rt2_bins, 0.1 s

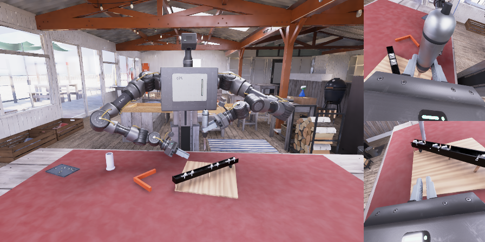R 320 -43 65, 25 87 -42, 96 -28 0, 11. L 367 46 235, -8 -88 -47, -100 9 0, 35. Base. Camera 1359 -188 527, -96 11 -24, 11 99 0

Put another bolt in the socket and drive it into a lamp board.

0 132 143 126 120 130 129 230 134 145 128 128 128 128 254 128 128 128
